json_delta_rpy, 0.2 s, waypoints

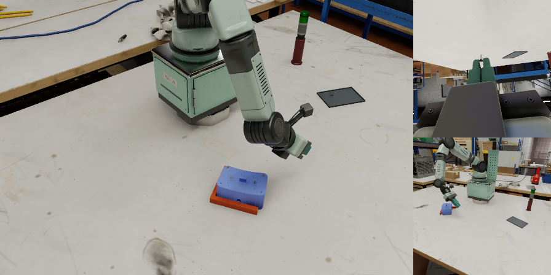R 436 -1 122, 2 74 -67, -100 0 -3, 6. Camera 875 -688 816, -59 48 -65, 63 78 0

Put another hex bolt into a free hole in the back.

{"arm": {"position": {"x": 2.9, "y": -49.2, "z": -2.5}, "rotation": {"roll": 9.4, "pitch": -1.8, "yaw": 0.2}, "grip": 0.04}}
